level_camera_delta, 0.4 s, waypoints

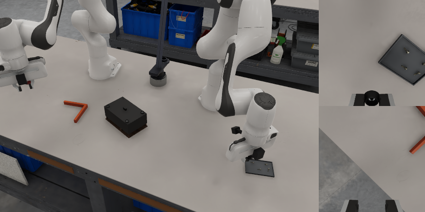R -558 678 969, 0 100 0, 90 0 43, 33. L 346 833 724, 0 100 0, 91 0 42, 17. Camera 1697, 0 63 78, 100 -1 0

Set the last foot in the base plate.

R500500500 L354480509500511500483
